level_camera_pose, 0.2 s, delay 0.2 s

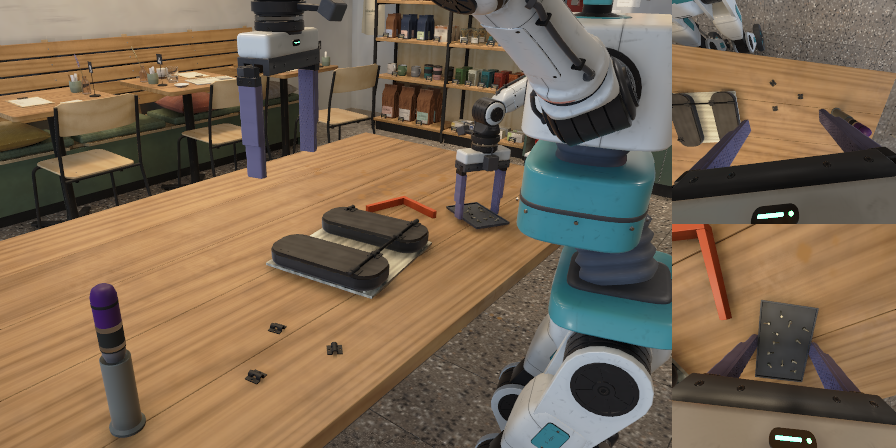R 366 546 1333, 0 100 0, 94 0 33, 96. L -72 224 755, 0 100 0, -44 0 -90, 128. Base. Camera 565, 0 40 92, 100 0 0
R592637583500600500594500533096 L482556439500600500456500410128 B500500500

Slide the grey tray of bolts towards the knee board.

R591637582500600500594500533085
